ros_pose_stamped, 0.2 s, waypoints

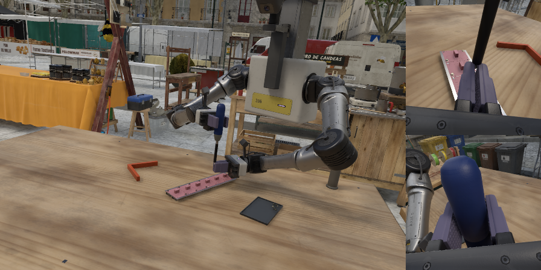R 480 44 264, 26 96 1, 96 -26 1, 31. L 469 41 88, 90 -43 -2, -43 -90 0, 3. Base. Camera 1240 689 501, -69 -66 -28, -71 70 9
right_pose: {position: {x: 0.4804, y: 0.0442, z: 0.2638}, orientation: {x: -0.558, y: -0.430, z: -0.566, w: 0.429}}
right_gripper: {position: 0.0314}
left_pose: {position: {x: 0.4694, y: 0.0406, z: 0.0875}, orientation: {x: 0.696, y: -0.155, z: 0.684, w: 0.156}}
left_gripper: {position: 0.0027}
base: {forward: 0.0000, left: 0.0000, turn_left: 0.000}

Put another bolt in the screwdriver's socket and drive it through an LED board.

right_pose: {position: {x: 0.4807, y: 0.0446, z: 0.2635}, orientation: {x: -0.559, y: -0.429, z: -0.566, w: 0.429}}
right_gripper: {position: 0.0002}
left_pose: {position: {x: 0.4695, y: 0.0415, z: 0.0886}, orientation: {x: 0.696, y: -0.156, z: 0.683, w: 0.156}}
left_gripper: {position: 0.0177}
